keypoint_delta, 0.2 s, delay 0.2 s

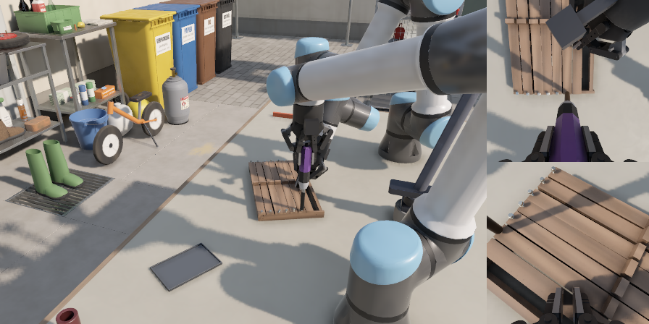R 169 641 1079, -35 90 -27, -61 0 79, 10. L 155 492 959, 0 100 0, 100 0 7, 27. Camera 1454, -1 47 88, 100 2 0

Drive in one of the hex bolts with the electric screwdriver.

R500508500500500500500500500 L500501500490501499510500500
